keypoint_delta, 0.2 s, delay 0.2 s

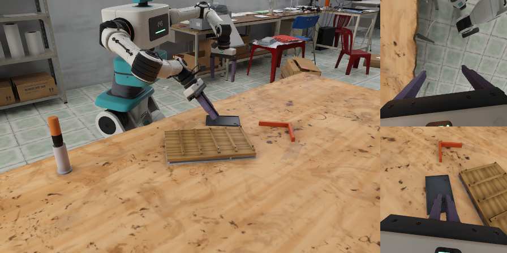R 105 548 1179, 60 77 -21, -34 0 -94, 13. L 179 518 1612, 1 100 0, -84 0 55, 116. Base. Camera 580, 0 45 89, 100 0 0

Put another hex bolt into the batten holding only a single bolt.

R501506500498502499498502499 B500500500
